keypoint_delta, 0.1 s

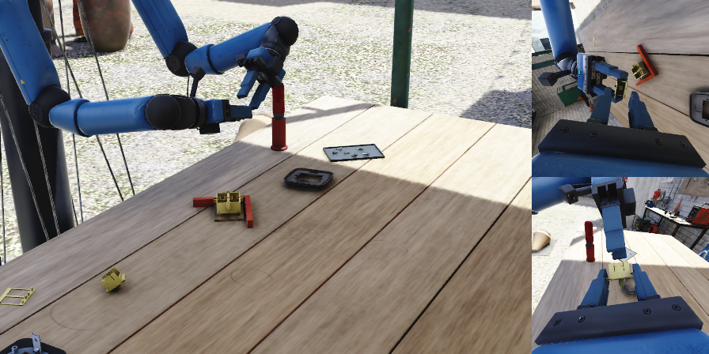R -74 542 1643, 68 26 69, 73 -34 -60, 43. L -51 519 1683, -39 55 -74, 58 77 26, 32. Base. Camera 740, -1 39 92, 100 2 0

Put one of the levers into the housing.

R500500500507497494493503506 L493510488 B500500500
